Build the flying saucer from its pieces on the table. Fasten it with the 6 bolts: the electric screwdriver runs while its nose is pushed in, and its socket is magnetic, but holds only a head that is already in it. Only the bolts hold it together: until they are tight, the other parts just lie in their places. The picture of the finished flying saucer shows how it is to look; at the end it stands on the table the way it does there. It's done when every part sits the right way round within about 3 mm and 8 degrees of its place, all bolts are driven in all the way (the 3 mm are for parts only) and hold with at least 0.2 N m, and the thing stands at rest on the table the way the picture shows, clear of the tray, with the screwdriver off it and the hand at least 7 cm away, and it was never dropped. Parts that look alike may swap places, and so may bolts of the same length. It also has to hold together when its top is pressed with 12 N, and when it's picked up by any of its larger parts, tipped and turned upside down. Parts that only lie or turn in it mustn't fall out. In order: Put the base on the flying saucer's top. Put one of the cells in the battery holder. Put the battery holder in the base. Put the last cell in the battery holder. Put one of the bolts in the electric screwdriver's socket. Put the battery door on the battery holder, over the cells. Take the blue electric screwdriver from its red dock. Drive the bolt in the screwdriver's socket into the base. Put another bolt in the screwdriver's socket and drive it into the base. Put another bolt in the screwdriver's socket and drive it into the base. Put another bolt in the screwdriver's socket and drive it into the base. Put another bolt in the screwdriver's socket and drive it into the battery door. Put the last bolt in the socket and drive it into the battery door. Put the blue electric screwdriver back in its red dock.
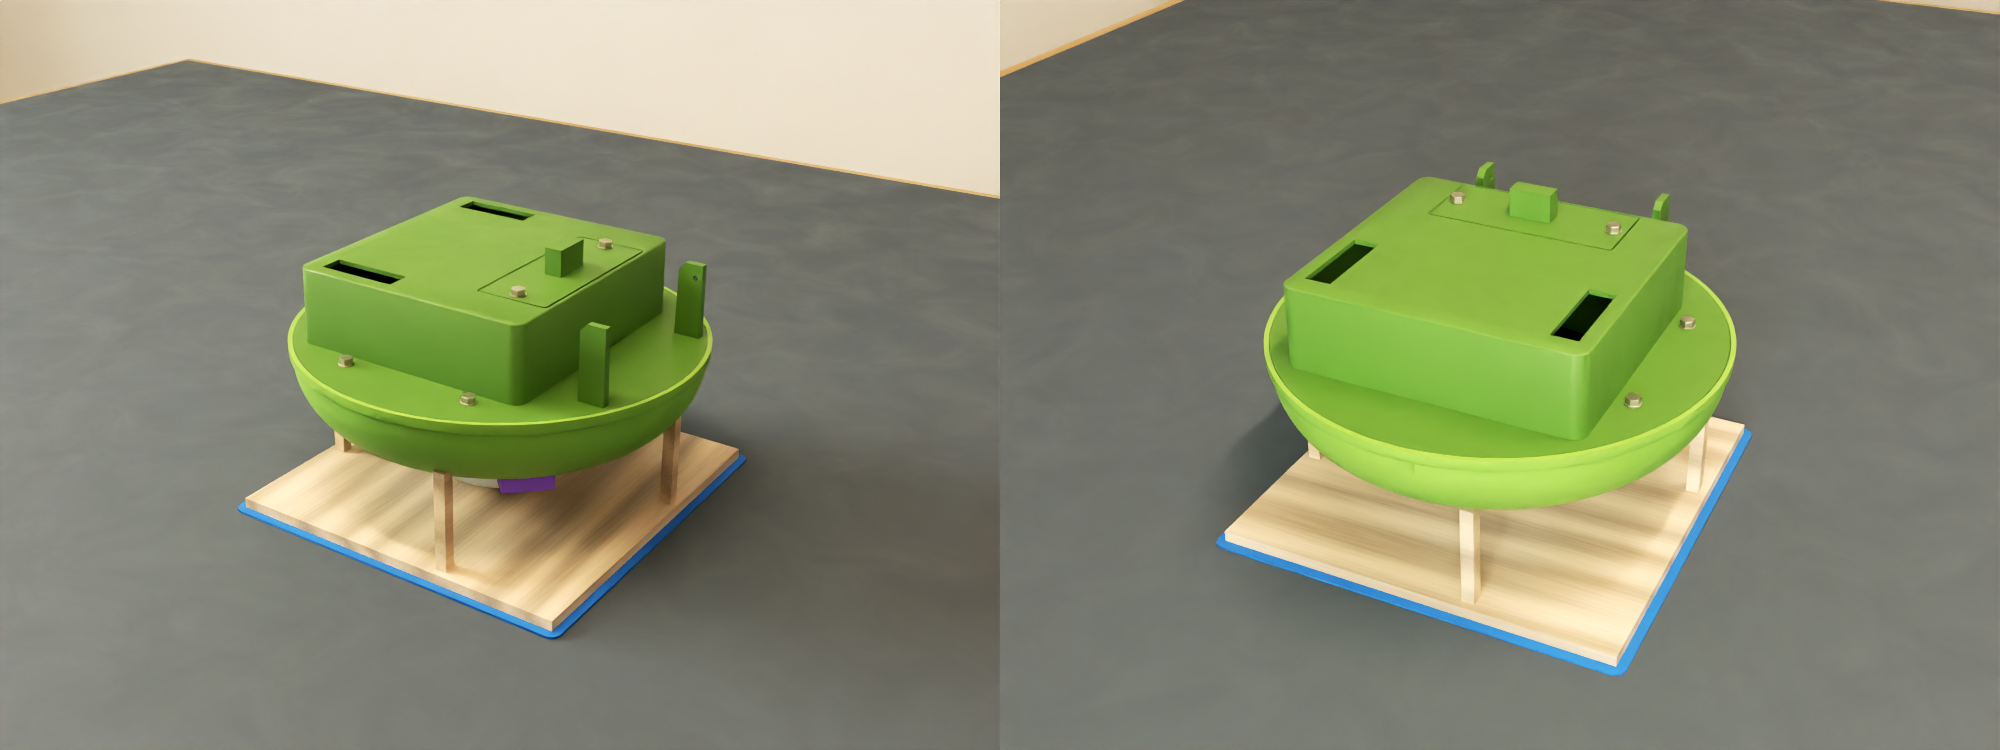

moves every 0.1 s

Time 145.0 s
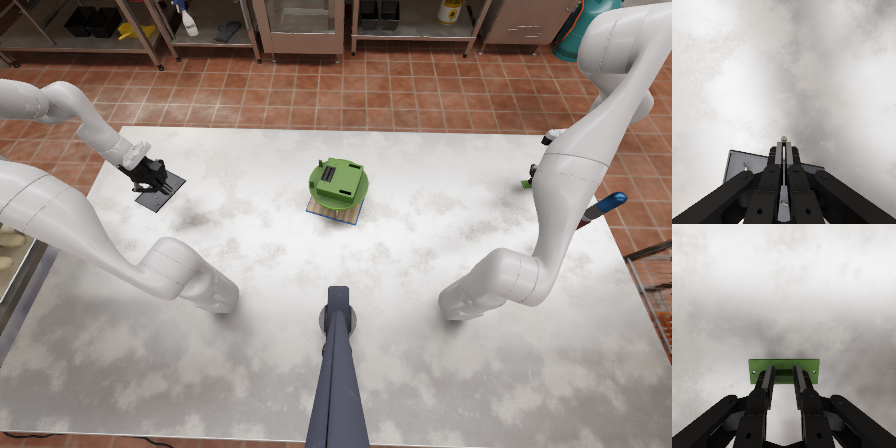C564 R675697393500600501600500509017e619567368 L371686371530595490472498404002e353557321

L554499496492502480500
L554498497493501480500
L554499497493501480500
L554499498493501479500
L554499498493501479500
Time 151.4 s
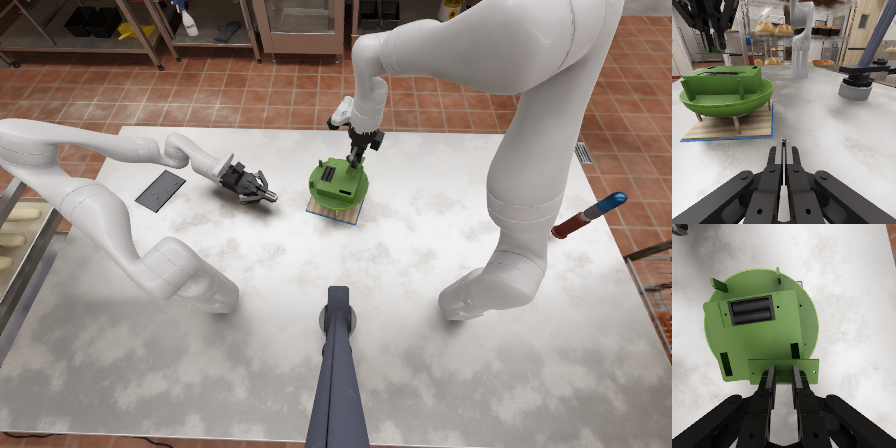C564 R517661382492600502542502591017e550537321 L453686365590526465464499407002e337616351

R450494496501491501500
R454497497501492501500
R467505498500494500500
R480513499500496501500
R491518498
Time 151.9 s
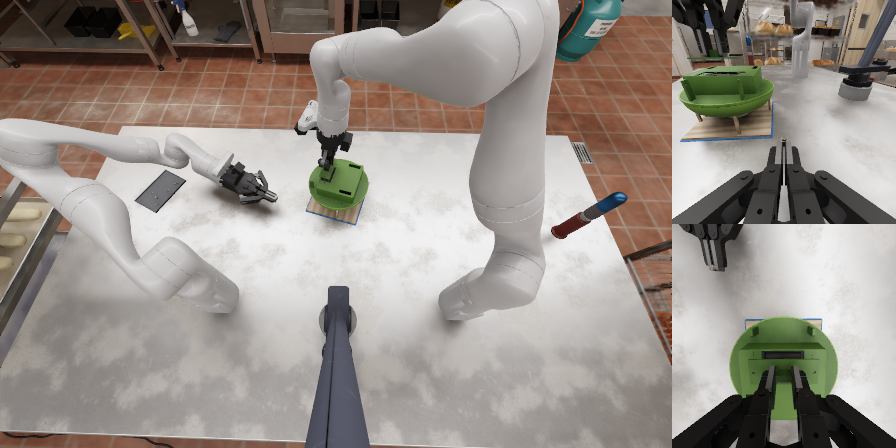C564 R496663380491600501530501595017e541542322 L453686365590526465464499407002e337616351

R497516499501500501500
R501510500
R500504500
hold
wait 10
R501502500
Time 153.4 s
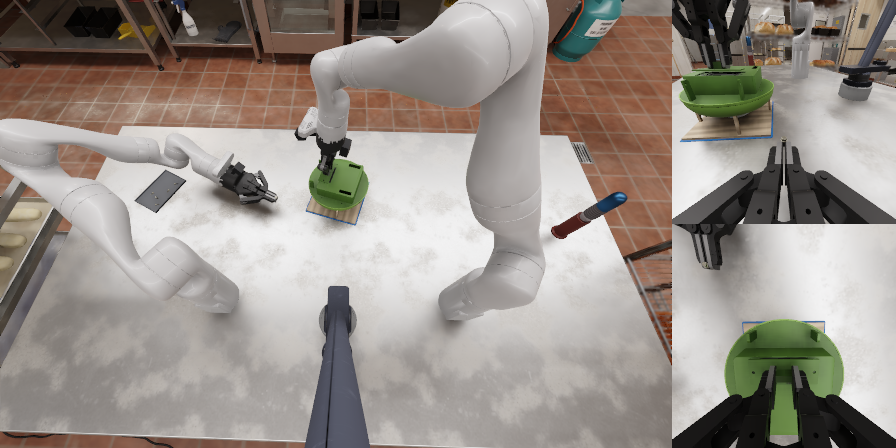C564 R496667380490600502530501595017e539543323 L453686365590526465464499407002e337616351

R501504499501499500500
R501505499
R500504499
R500502500
R501502501
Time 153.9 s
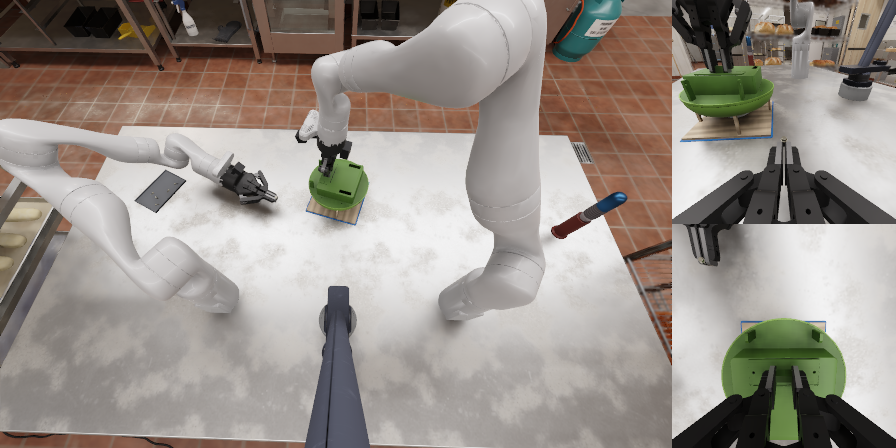C564 R497668380490599503529500596017e539543323 L453686365590526465464499407002e337616351

R501501500e498500499
R502500500
R502501499499500498500
R501501500498500496500
R500502500498500494500
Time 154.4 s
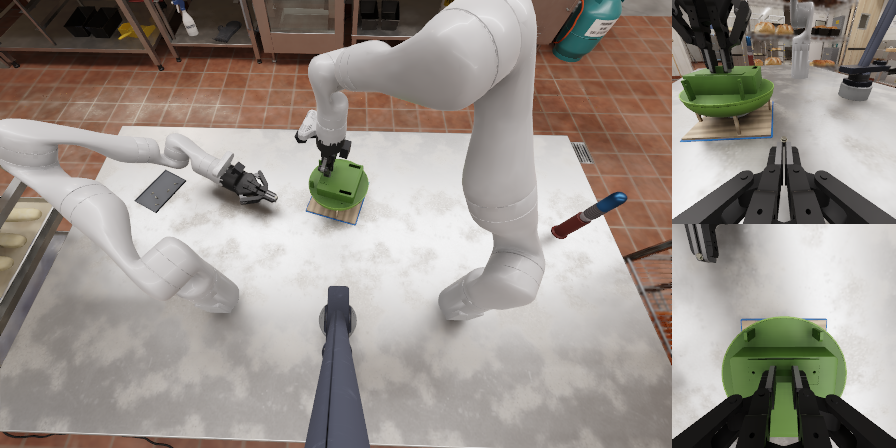C564 R497669380494600501529501596017e537544324 L453686365590526465464499407002e337616351

R500502500498500493500
R500501500499500495500
hold
R501501500500500499500
hold
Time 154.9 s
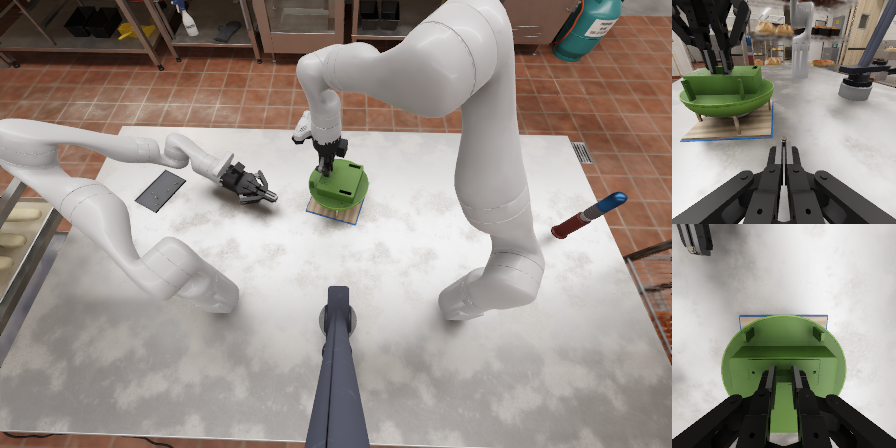C564 R497669380500600500529500596017e533547324 L453686366590526465464499407002e337616351

hold
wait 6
R501501500500500500514
hold
hold
hold
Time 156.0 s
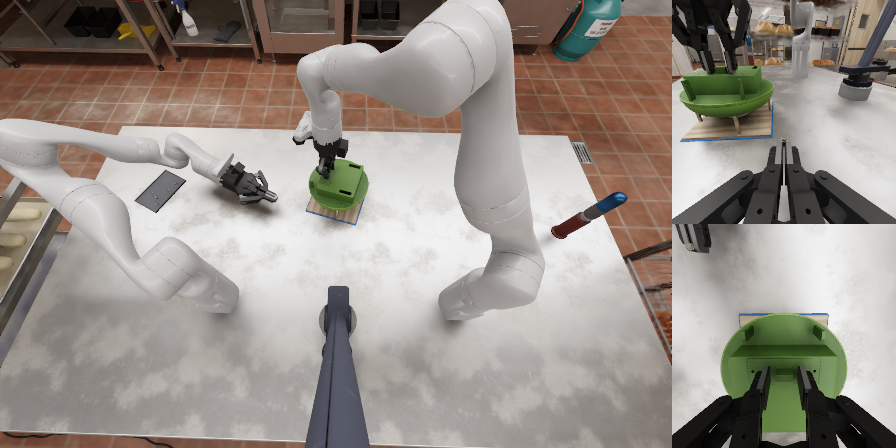C564 R497669380500600500529500596031e533547324 L453686365590526465464499407002e337616351

R499498500
R499494500
R499488500
R499481500
R500479500
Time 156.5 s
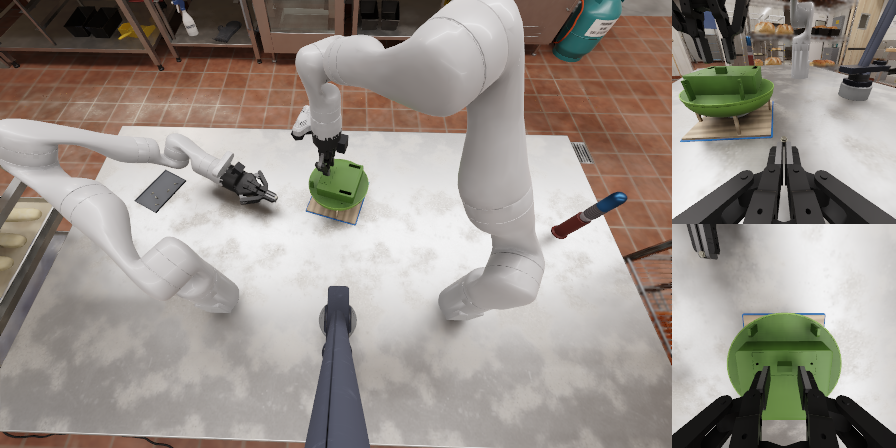C564 R497664379500600500529500596031e535546323 L453686365590526465464499407002e337616351

R500482500
R500488500
hold
hold
R500500500
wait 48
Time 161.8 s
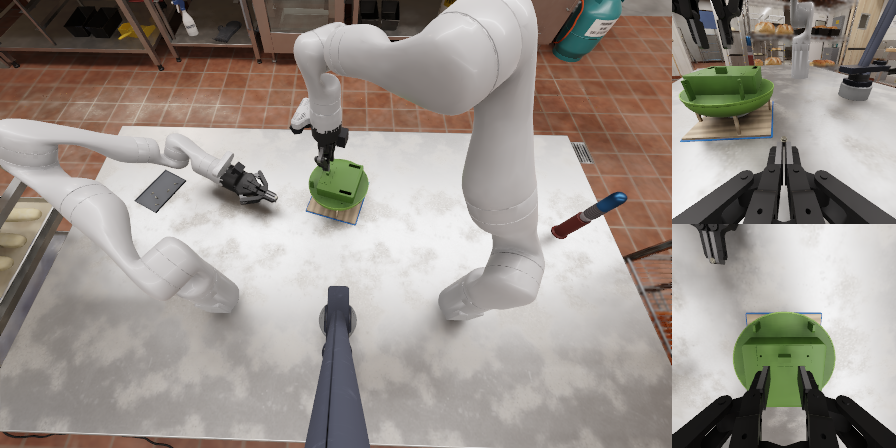C564 R497659380500600500529500596031e537544322 L453686365590526465464499407002e337616351

R500497500
R501490500
R505483500500500500529
R513480498500501500500e511491491
R526483495
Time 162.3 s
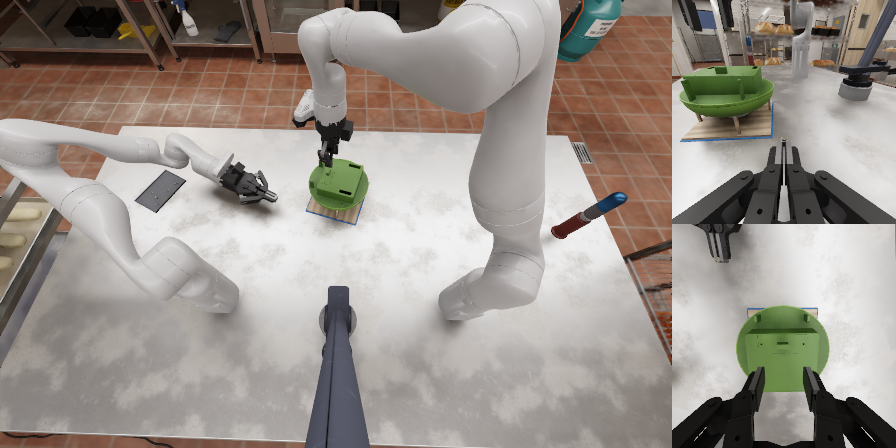C564 R501652379500600500530500595054e540542320 L453686365590526465464499407002e337616351

R538488491500501500500
R547493491500502500500
R550495491499502500500
R550495490500502500500
R551494490500502500500
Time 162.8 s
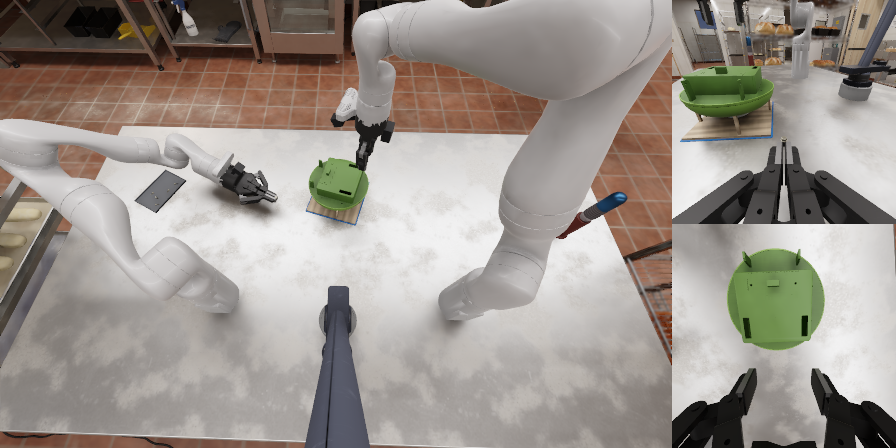C564 R525649374499600500533500594060e556533313 L453686365590526465464499407002e337616351

R551495489500502500500e529488483
R552495489500502499500
R551495489500502499500
R551495490500502500500
R551495490499502500500
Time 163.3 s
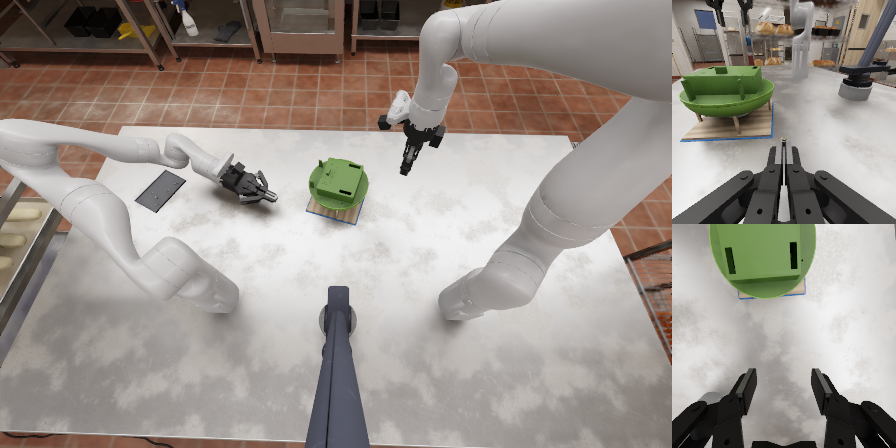C564 R550646370499600500536500593060e572527305 L453686365590526465464499407002e337616351

R552494491499502499500
R551494491500502499500
R552494490500502499500
R552494489500502500500
R552494490500502500500
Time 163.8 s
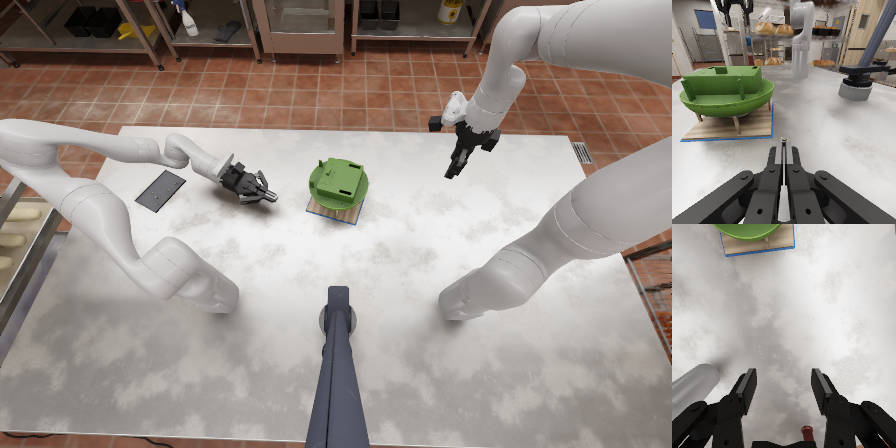C564 R580643364499600500539500592060e584525296 L453686365590526465464499407002e337616351

R551495490500502499500
R552495491500502499500
R552496491499502500500
R552496490499502500500
R551496490500502499500
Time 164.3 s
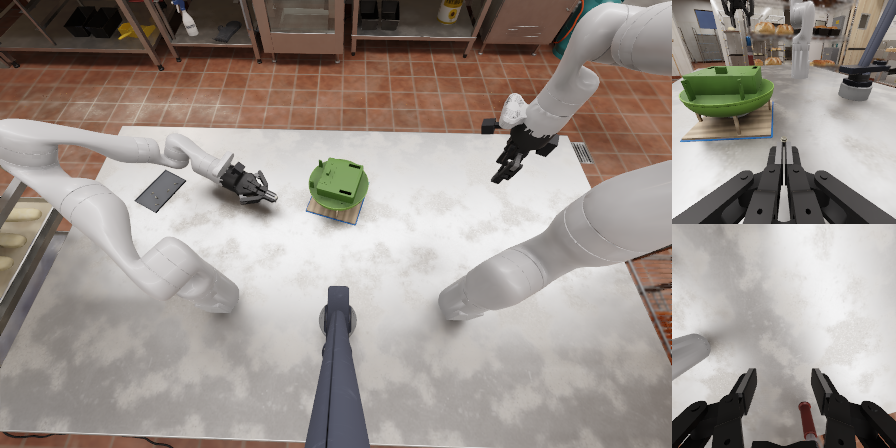C564 R605641360498600500542501591060e588525292 L453686365590526465464499407002e337616351

R551496490500503499500
R551495490
R551495490500502499500
R551495490500502499500e495502525
R550496490499502500500
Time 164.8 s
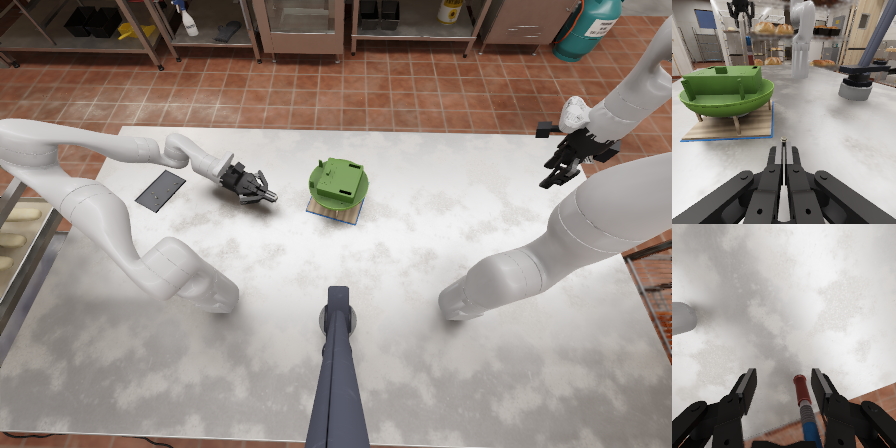C564 R635638355499600500546500589060e587525299 L453686365590526465464499407002e337616351

R550496491500502500500
R552496490500503500500
R552496490
R551496491500502499500
R551495491500502499500
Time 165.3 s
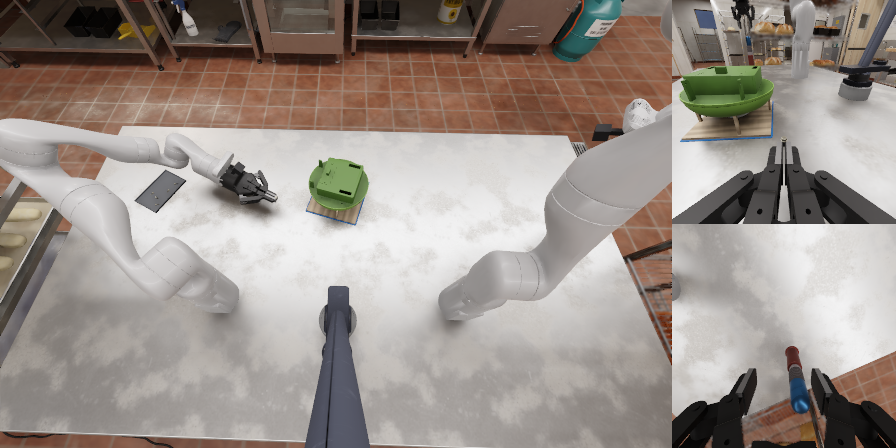C564 R662636350499600500549500587060e592529319 L453686365590526465464499407002e337616351

R551495491500502500500e529514534
R545499491500502500500
R534507493
R520512495
R509514497
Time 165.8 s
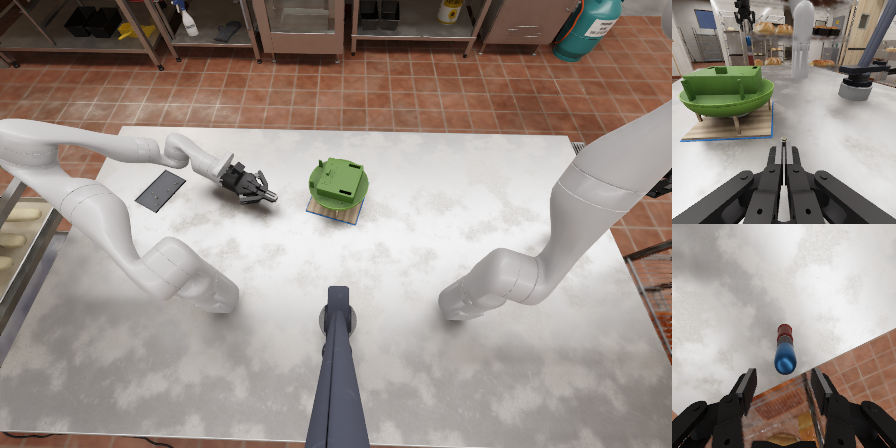C564 R680638346499600500551501586060e605536332 L453686365590526465464499407002e337616351

R502510498
R500505500
hold
hold
R499500500
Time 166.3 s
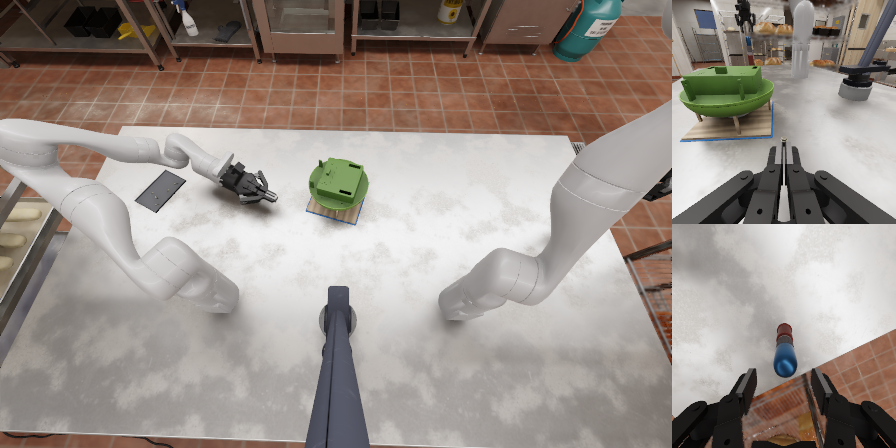C564 R680640346499600500551500586060e606536333 L453686365590526465464499407002e337616351

hold
hold
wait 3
R501502500
R503506500
R504511499
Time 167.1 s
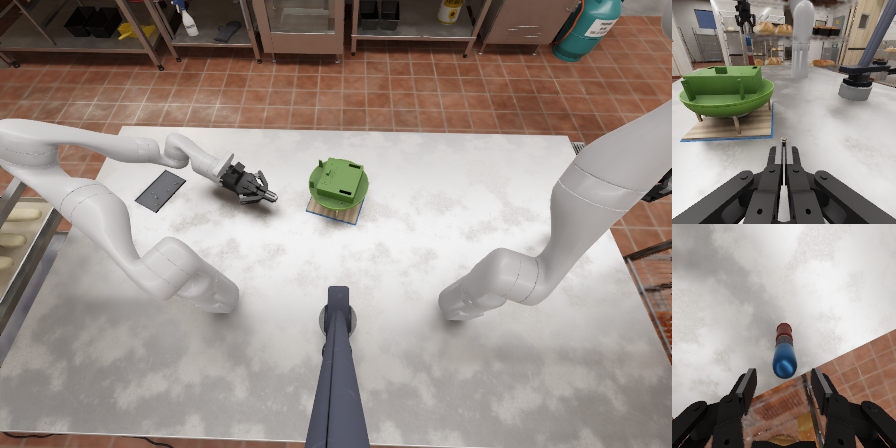C564 R681642346499600500551500586060e607536333 L453686365590526465464499407002e337616351

R503514499
R502517499
R501520500e506506510
R500522499
R500522500
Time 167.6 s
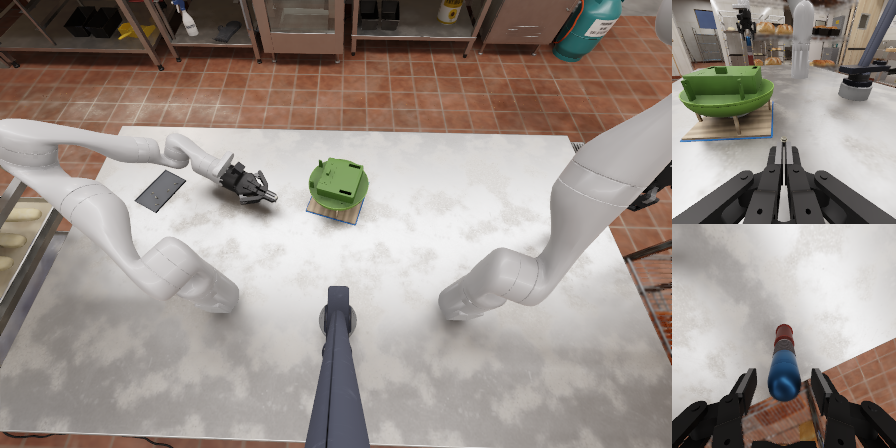C564 R681652346499600500551501586060e610539337 L453686365590526465464499407002e337616351

R500520499501501500500
R499517500
R499511500500500500500
hold
R500501500
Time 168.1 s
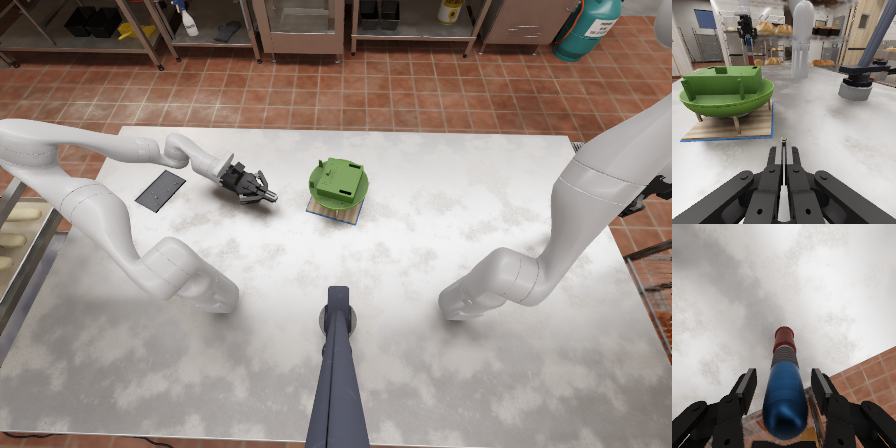C564 R681658346499600500551501586060e612541339 L453686365590526465464499407002e337616351

R500500500500500500460
R500500500500500500460
R500500500500500500460
R500500500500500500460
R500500500500500500463
hold
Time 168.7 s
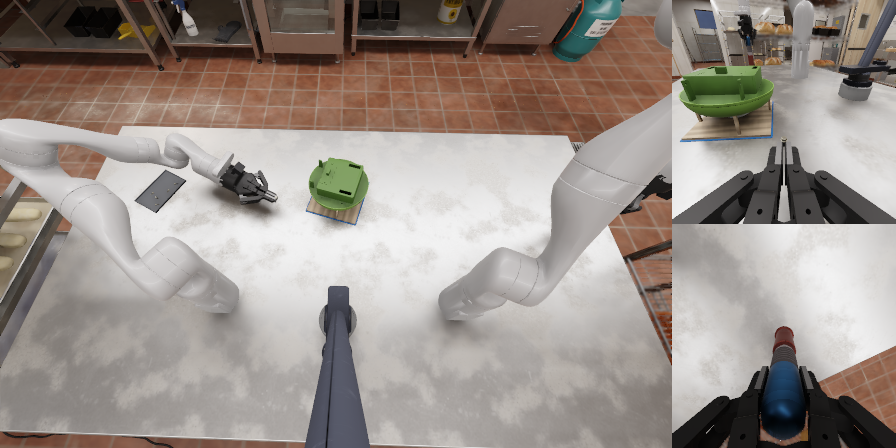C564 R681658346499600500551500586034e612541339 L453686365590526465464499407002e337616351

hold
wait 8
R500496500
R500490500
R500478500
R501467501e489492491
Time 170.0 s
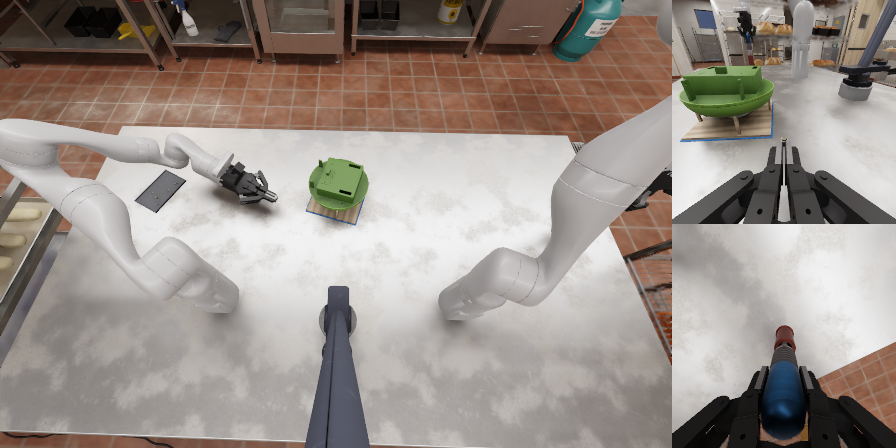C564 R681652346499600500551501586034e611540338 L453686365590526465464499407002e337616351

R501460501
R501460501
R502460500
R501461500
R495465500e492494491
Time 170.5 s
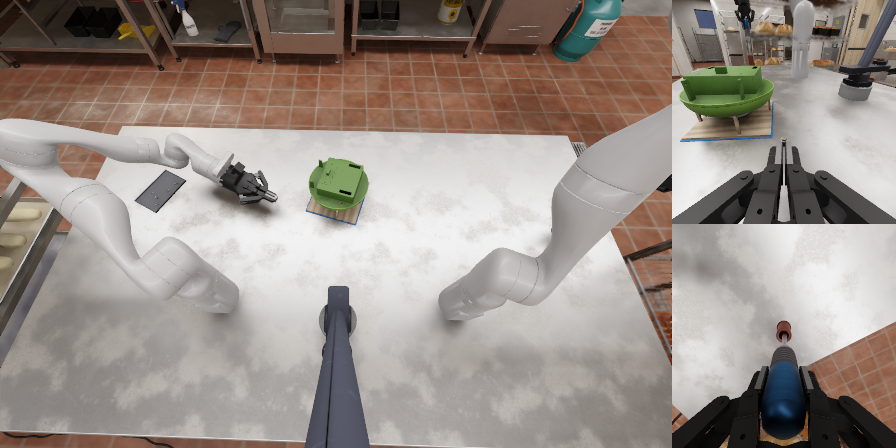C564 R681634346499600500551500586034e607535331 L453686365590526465464499407002e337616351

R486474502500500502500
R472484505500500503500
R460492505499500504500
R451498504499500505500
R449500504499500505500e476490477
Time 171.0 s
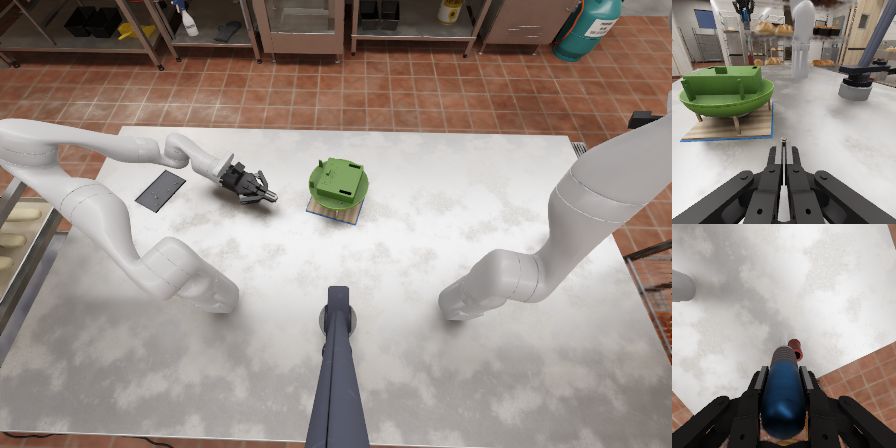C564 R662626348492600500551504586034e597531322 L453686365590526465464499407002e337616351

R449500505499500505500
R449499506499500506500
R448499506499500506500
R447499507499500506500
R448499507499500505500
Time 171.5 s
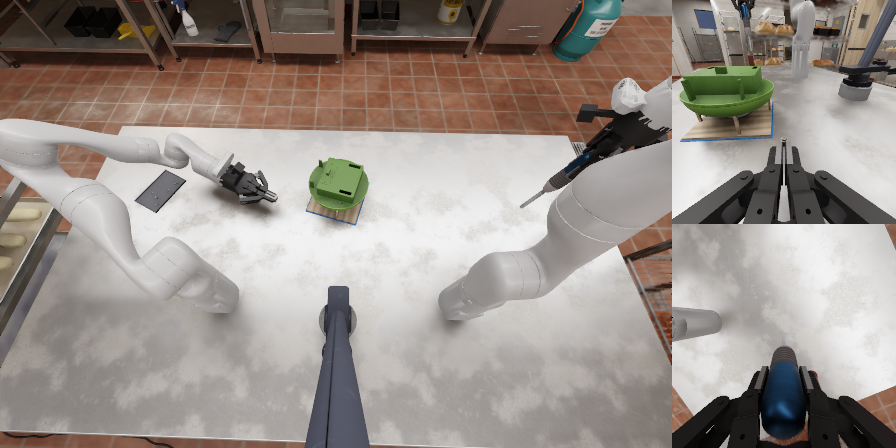C564 R635626350483599498551511585034e589526307 L453686365590526465464499407002e337616351

R449498507500500505500
R449499507500500506500
R449499507499500506500
R449499506499500506500
R449498505500500506500
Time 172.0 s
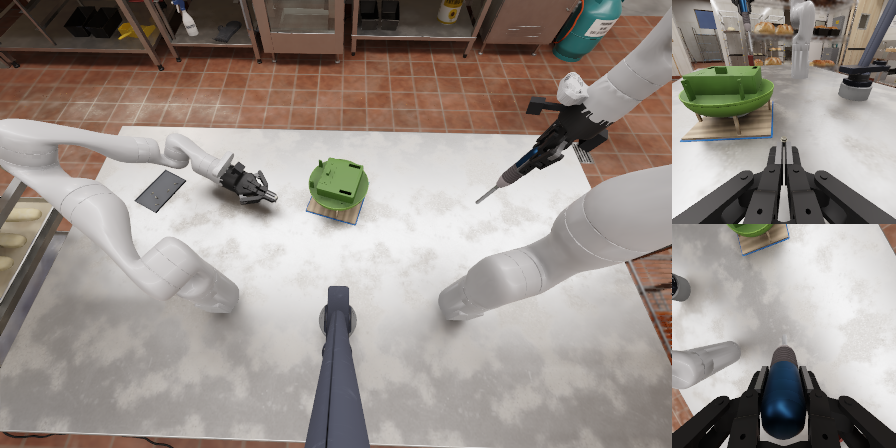C564 R608626353474597496550516585034e589525293 L453686365590526465464499407002e337616351

R448498505500500506500
R448498506499500505500
R449498506499500505500
R450497506500500506500
R450498505500500506500
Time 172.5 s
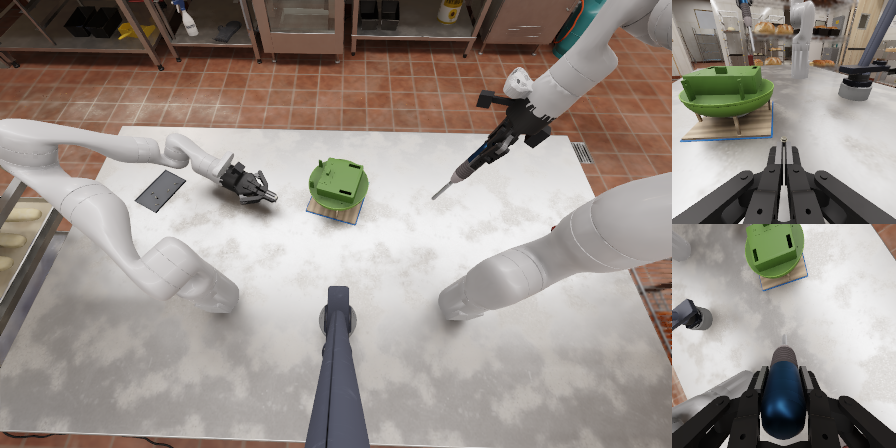C564 R584626356467594495548522585034e590525287 L453686365590526465464499407002e337616351

R450499505500500506500
R450499506499500506500
R452498506499500506500
R452499506500500505500
R451499507500500505500
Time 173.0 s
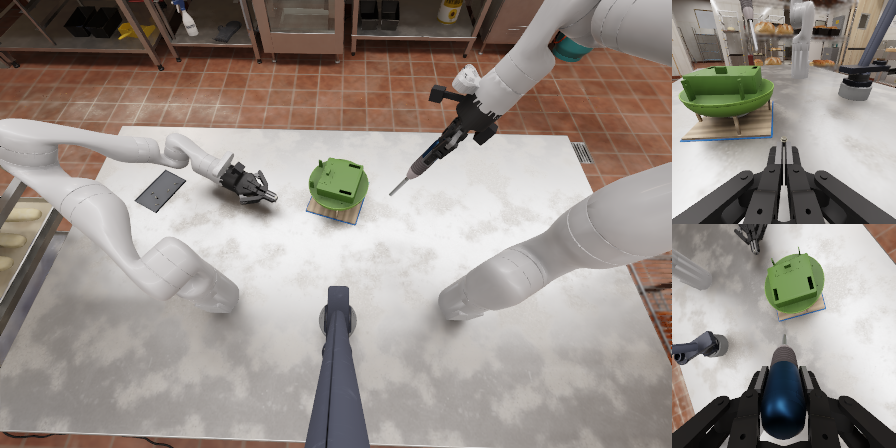C564 R555626358458590493546528584034e590525289 L453686365590526465464499407002e337616351

R450501507499500506500
R449501508500500506500
R449502508500501506500
R450501508500501506500
R451501507500500506500e483502515
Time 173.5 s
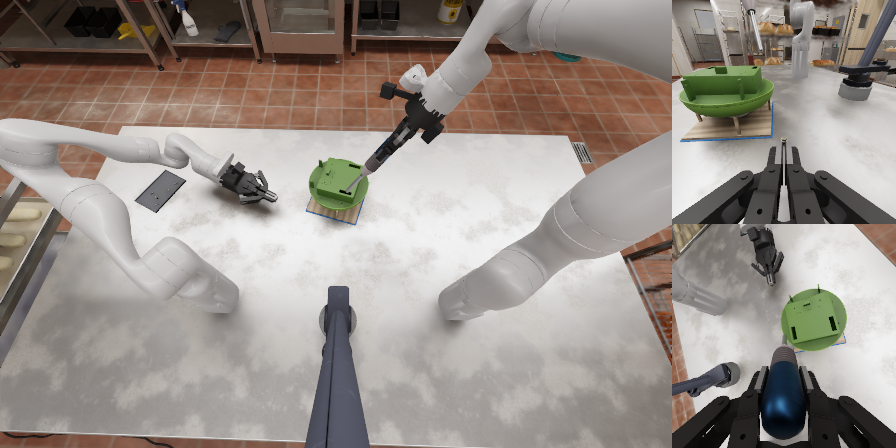C564 R528627361449586492543533584034e584525297 L453686365590526465464499407002e337616351

R449500507500500506500
R449501508499500505500
R450501509499500505500
R450502508500500506500
R451502508500501506500
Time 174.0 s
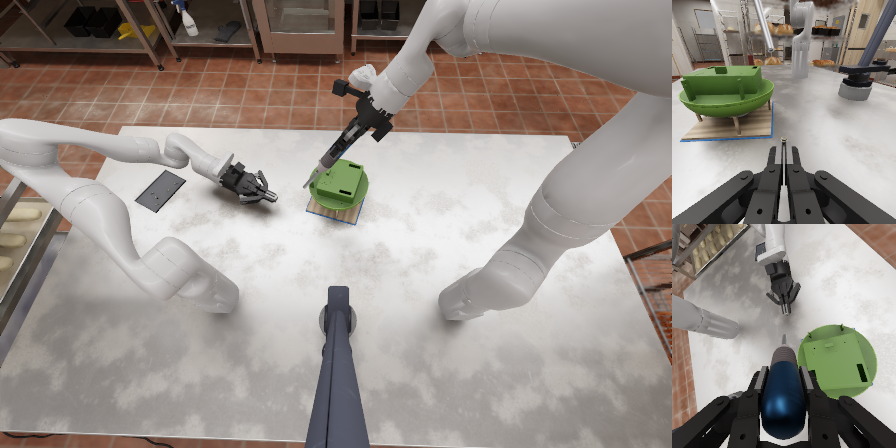C564 R501628364442581490540539583034e573527306 L453686365590526465464499407002e337616351

R457506507500501505500
R469511506
R483516504500500503500
R492516503
R499512502
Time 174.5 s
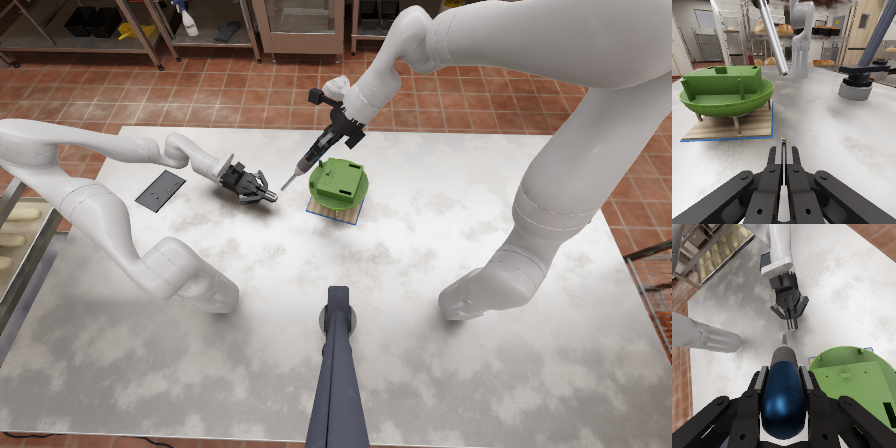C564 R489635365439578490538541583034e565530312 L453686365590526465464499407002e337616351

R501505502
hold
hold
hold
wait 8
R499495500500501500500
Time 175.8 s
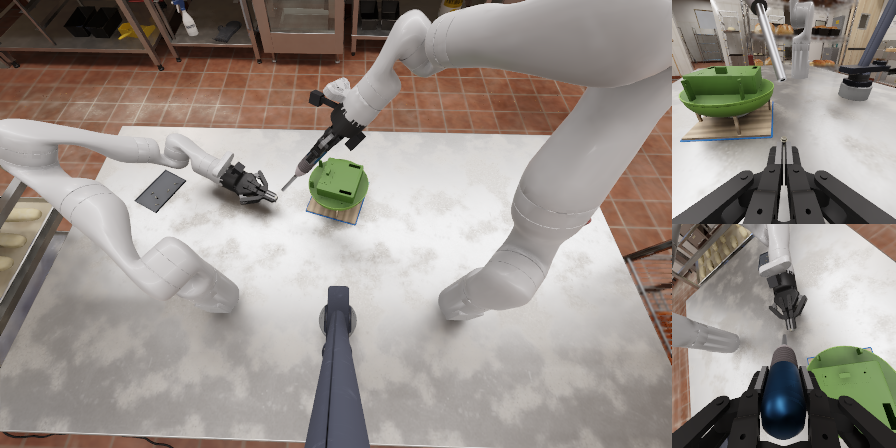C564 R489636366438578490538541583034e565530313 L453686365590526465464499407002e337616351

R496491500500502498500
R489491499500503494500e491500489
R484496499500505491500
R481499498499506489500e476504489
R480498500500506489500e470506489
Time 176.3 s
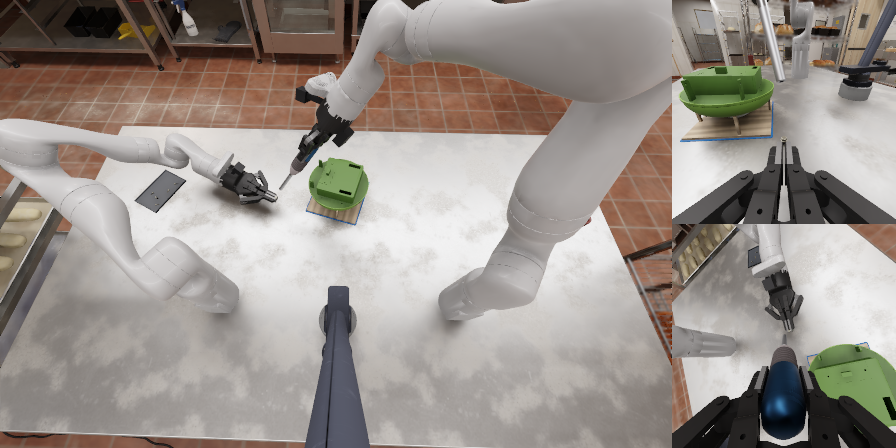C564 R483633365448585494549536579034e559531309 L453686365590526465464499407002e337616351

R478498499500506488500
R477499499500507487500e462512488
R477499499500508487500e456516488
R476499499499507487500
R474499499499507486500
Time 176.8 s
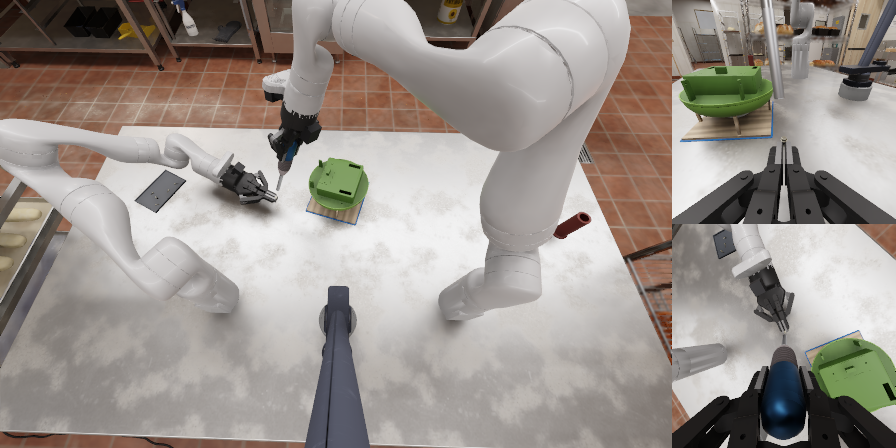C564 R472633365468595498566523572034e540537303 L453686366590526465464499407002e337616351

R473499499499508485500
R474499499499508486500e454532504
R477500500499507488500
R478501499499507489500
R482503499500506490500
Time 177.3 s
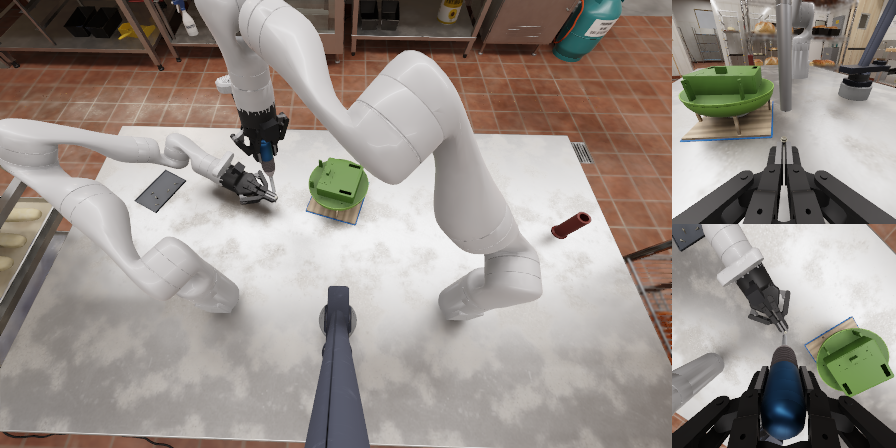C564 R459632364492600500579506561034e518554306 L453686365590526465464499407002e337616351

R490507500500503494500
R496509501
R500505502
hold
hold
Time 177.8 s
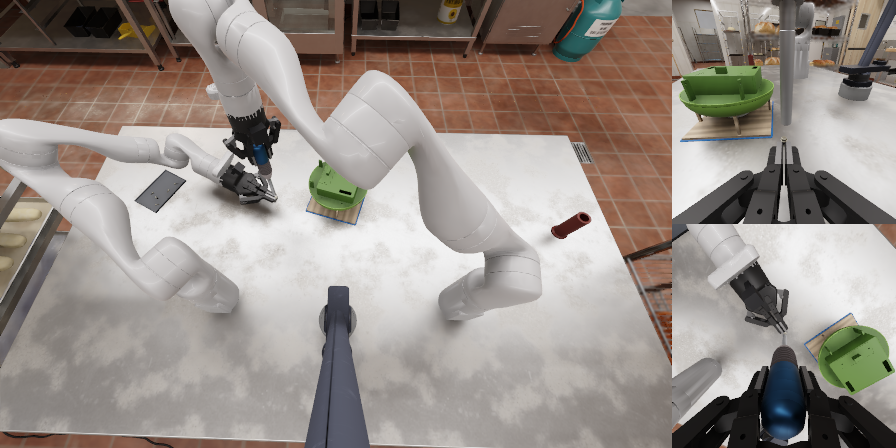C564 R456636364498600500581502559034e513559309 L453686365590526465464499407002e337616351

hold
hold
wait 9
R500500500
R500503500
R500507500
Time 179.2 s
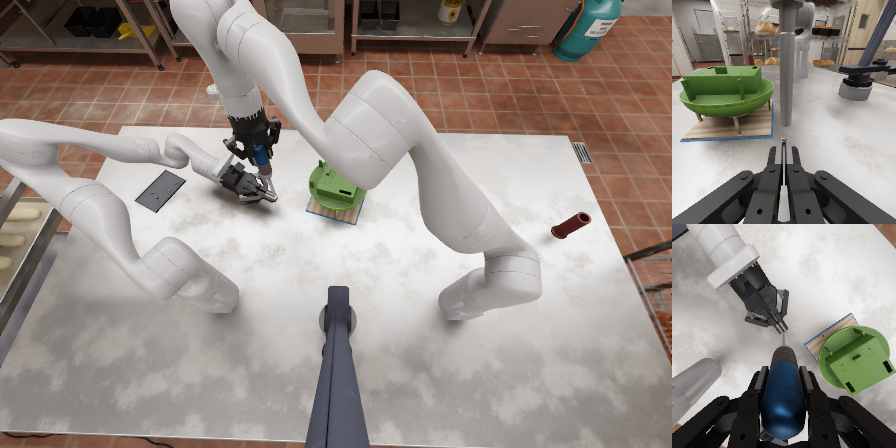C564 R456636364498600500581502559034e513559309 L453686365590526465464499407002e337616351

R500509500
R501509501
R501506501
R500503500
R500501500
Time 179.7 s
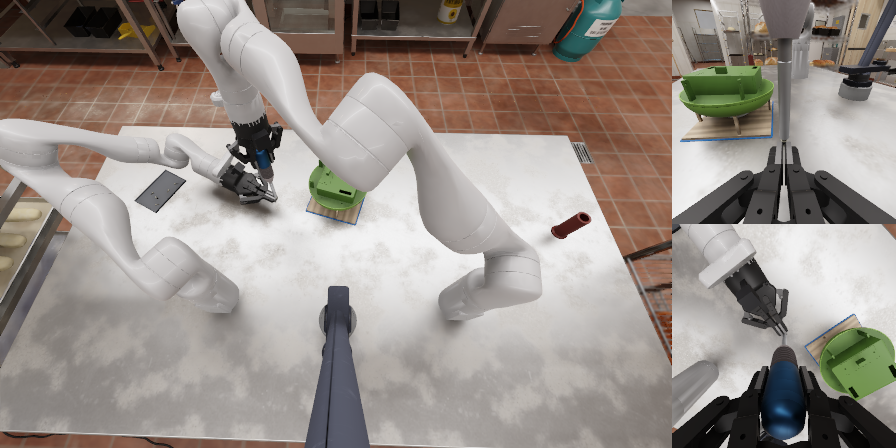C564 R457640364498600500580502559034e512559308 L453686365590526465464499407002e337616351

R500501500
R500500500500498499500
R500500500500496499500
R501500500500499500500
R501500499500504500500
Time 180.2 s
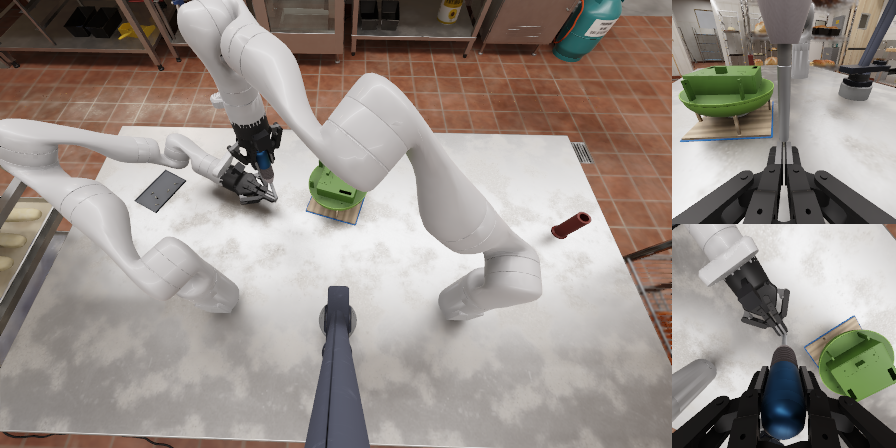C564 R457641364498600500579502562034e512559308 L453686365590526465464499407002e337616351

R501498499500506500500
R501498499500506499500
R501499501500501499500 L499500500
R501499501500496499500
R500499501500494499500
